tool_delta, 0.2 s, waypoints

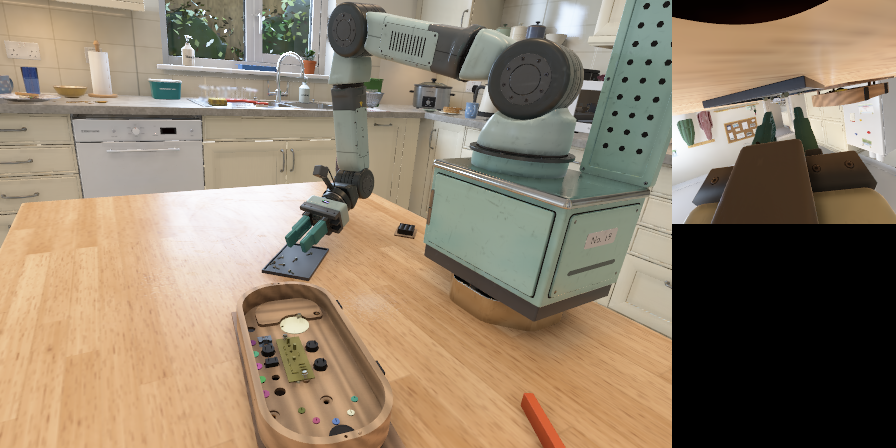R -55 329 773, -52 39 -76, 83 0 -56, 28. Camera 370, 2 35 94, 100 -7 0

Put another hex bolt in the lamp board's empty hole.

R503500502500500500500
